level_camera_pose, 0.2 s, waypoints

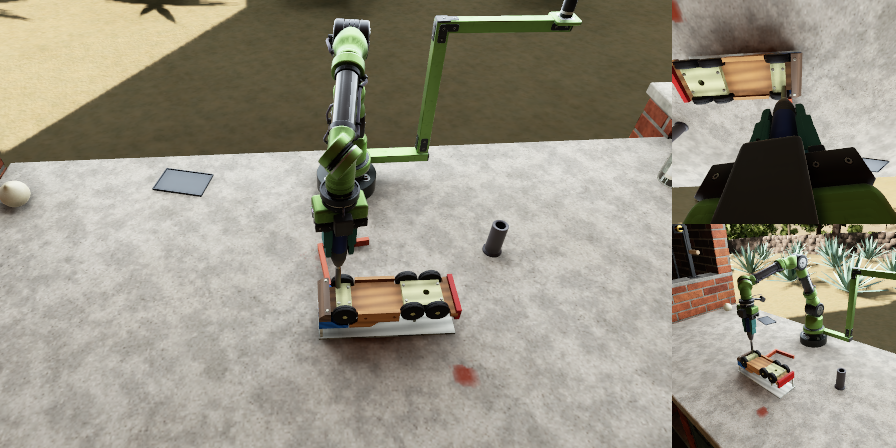R 10 701 623, 0 100 0, -98 0 -19, 33. Camera 1685, 0 71 70, 100 -1 0
R502675406500600500402500481033

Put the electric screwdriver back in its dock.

R502674406500600500402500481023
